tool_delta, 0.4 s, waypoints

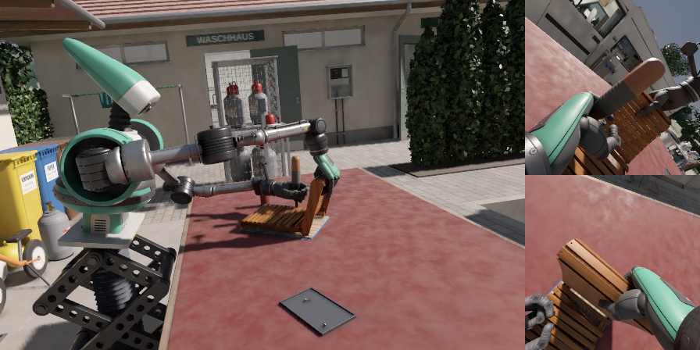R 159 338 1160, -42 87 25, 84 48 -27, 0, tips 28 36 124, 20 47 123, 5 46 124, -12 44 119, -27 84 110. L 103 370 1253, 26 8 -96, -97 0 -26, 1, tips 18 -35 106, 19 -59 108, 7 -44 74, -10 -40 66, -22 -39 60. Base. Camera 481, -2 22 97, 100 9 0

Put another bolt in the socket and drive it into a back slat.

R499500499501500501500t495545473i499482490m501489494r500499499l500501500 L500500499500499500499t500500500i500500500m499500500r500500499l501500499 B500500500
